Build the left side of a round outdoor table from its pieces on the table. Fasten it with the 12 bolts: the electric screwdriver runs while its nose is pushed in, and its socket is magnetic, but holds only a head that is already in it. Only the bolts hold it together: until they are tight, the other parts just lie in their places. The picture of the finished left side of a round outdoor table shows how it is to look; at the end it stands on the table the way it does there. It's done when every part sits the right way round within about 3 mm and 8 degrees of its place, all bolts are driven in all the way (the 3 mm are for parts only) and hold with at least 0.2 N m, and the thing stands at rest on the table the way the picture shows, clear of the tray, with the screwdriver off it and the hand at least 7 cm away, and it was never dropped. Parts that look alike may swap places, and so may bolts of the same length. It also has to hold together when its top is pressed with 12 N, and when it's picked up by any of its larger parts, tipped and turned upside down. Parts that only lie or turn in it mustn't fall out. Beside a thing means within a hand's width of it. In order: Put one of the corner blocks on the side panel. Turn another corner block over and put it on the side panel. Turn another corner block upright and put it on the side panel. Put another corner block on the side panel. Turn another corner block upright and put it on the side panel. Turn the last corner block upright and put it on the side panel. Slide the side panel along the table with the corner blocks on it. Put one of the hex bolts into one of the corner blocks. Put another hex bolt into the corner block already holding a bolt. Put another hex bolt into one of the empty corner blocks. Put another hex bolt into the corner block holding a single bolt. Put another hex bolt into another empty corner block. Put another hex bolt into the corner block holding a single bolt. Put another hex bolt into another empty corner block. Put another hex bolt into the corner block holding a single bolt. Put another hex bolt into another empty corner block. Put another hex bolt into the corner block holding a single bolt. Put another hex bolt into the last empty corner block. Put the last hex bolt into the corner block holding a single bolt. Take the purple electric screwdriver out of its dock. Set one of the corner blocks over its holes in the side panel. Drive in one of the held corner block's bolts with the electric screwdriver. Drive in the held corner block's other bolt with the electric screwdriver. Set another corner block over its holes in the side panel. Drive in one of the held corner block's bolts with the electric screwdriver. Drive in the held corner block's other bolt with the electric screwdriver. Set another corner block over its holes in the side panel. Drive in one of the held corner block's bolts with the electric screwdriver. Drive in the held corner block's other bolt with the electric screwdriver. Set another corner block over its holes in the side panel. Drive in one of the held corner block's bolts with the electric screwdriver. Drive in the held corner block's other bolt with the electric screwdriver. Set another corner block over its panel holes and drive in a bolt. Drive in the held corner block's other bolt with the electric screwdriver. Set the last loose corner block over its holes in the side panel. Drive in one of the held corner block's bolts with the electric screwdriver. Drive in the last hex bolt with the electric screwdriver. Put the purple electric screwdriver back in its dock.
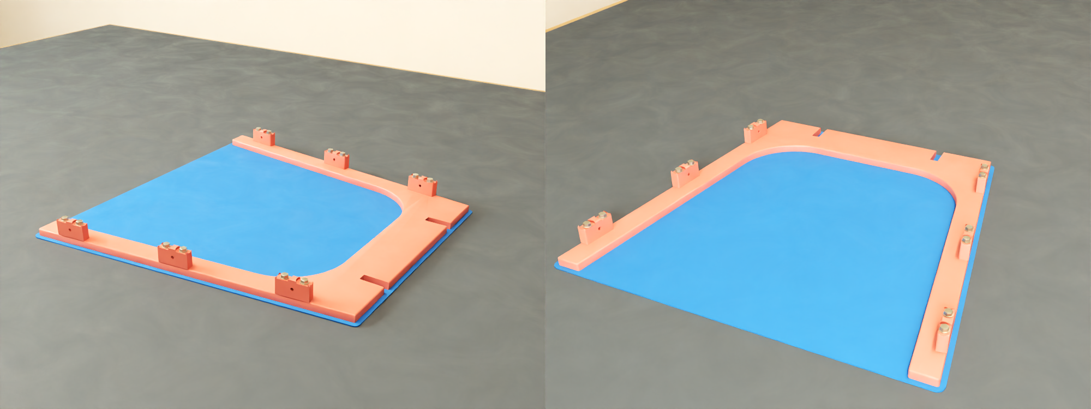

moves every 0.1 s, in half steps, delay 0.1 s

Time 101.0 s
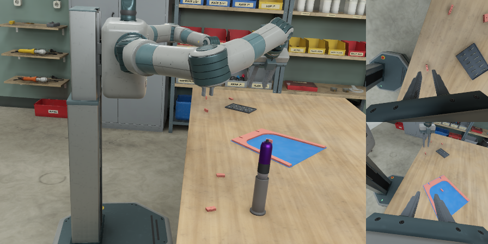C518 R571582615493580559599499512046e517547516 L538634755500600499589500546034e484563822

L496556501
L498538499501500498500
L498520499
hold
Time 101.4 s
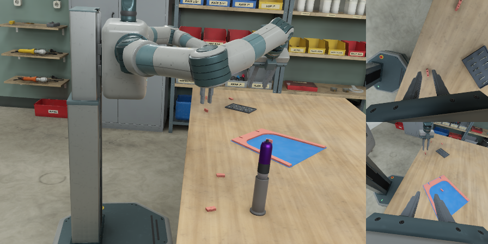C518 R571582615493580559599499512046e517547516 L537644756500600499588501547034e483566822

hold
hold
hold
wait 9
L498500499500500500488
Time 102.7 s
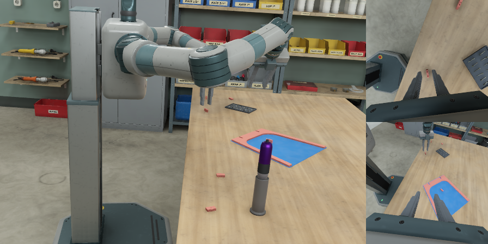C518 R571582615493580559599499512046e517547516 L537645756500600500588500547034e483567822

L501506496
L502512494
L504520493500498500500
L504526493
